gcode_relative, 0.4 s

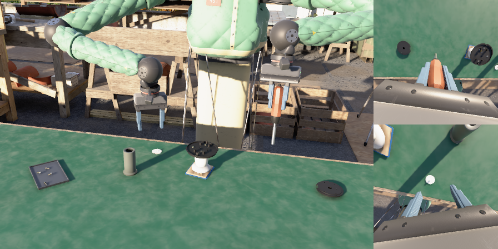R 616 -194 110, 0 0 -100, 45 -89 0, 70. L 690 232 264, 16 1 -99, -21 -98 -5, 29. Base. Camera 1753 145 668, -89 -16 -42, -19 98 3

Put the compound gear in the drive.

T1 G91 G1 X-12.7 Y16.7 Z-36.8 A0.1 B0.1 C3.0 S69.7
T2 G91 G1 X8.7 Y79.1 Z15.6 A-0.5 B6.8 C9.4 S0.0
